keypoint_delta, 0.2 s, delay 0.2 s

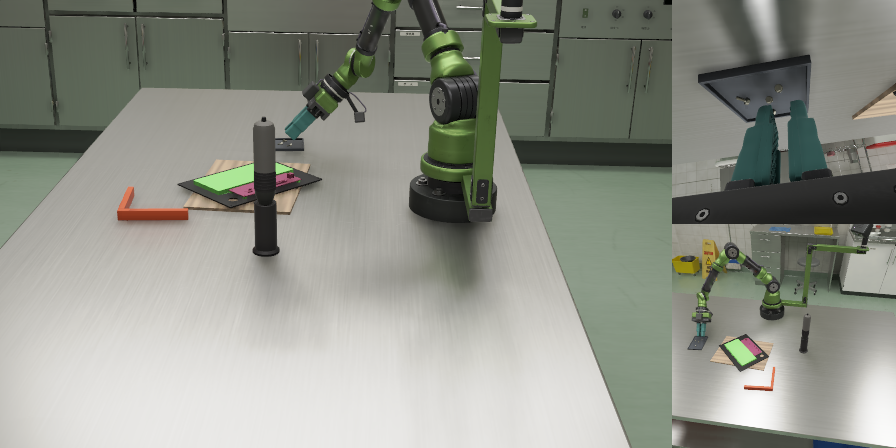R -92 672 2186, -69 72 -6, 8 -1 -100, 13. Camera 712, 0 38 92, 100 -1 0

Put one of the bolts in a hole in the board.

R513517502477473499477473499
